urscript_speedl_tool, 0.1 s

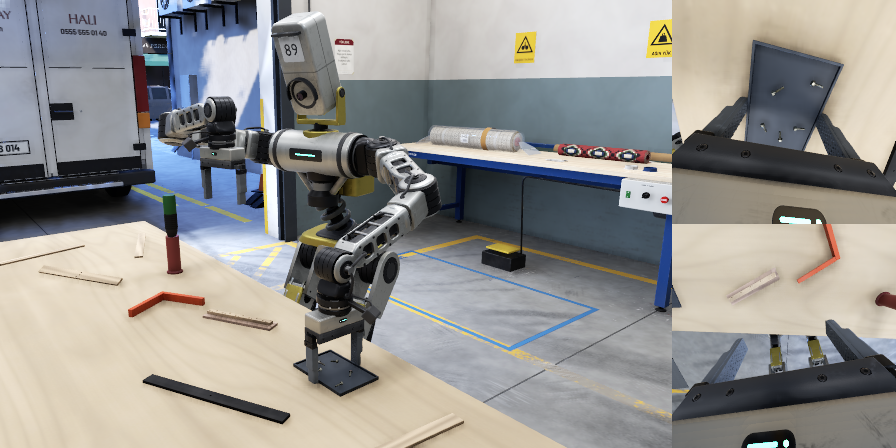R -275 262 1345, 0 100 -1, -80 0 61, 110. L -6 534 991, 0 100 0, -77 0 -63, 96. Base. Camera 1306, 0 24 97, 100 1 0

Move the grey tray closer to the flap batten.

speedl(in_tool([0.000, 0.000, 0.000, 0.00, 0.00, 0.00]), a=5) # right
rq_move(0) # right
speedl(in_tool([0.000, 0.000, -0.060, 0.00, 0.00, 0.00]), a=5) # left
rq_move(56) # left
set_base([0.000, 0.000, 0.00])
